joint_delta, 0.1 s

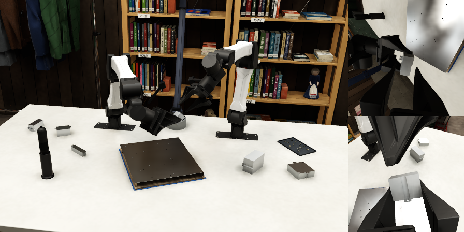R joints 26 31 71 64 32 89, 378 45 212, -27 81 -52, 87 44 24, 53. L joints 25 -11 101 46 71 53, 341 72 247, 47 -57 -68, -15 70 -70, 40. Camera 1689 208 791, -91 -12 -40, -14 99 2

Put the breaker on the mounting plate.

R500500500500500500490 L501502502495501501500
